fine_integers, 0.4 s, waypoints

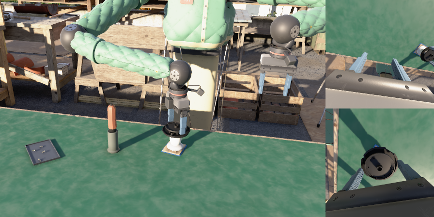R 702 10 108, 0 0 -100, 84 54 0, 97. L 702 335 281, 0 0 -100, -1 -100 0, 70. Base. Camera 1753 145 668, -89 -16 -42, -19 98 3
70187,953,10840,14987,27559,32,9701,70184,33508,28113,31401,-145,-26,6990,0,0,0

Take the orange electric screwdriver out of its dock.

69370,-5635,17633,18395,25445,95,9701,71994,19956,27293,30780,-6254,2,7001,-3,1,0
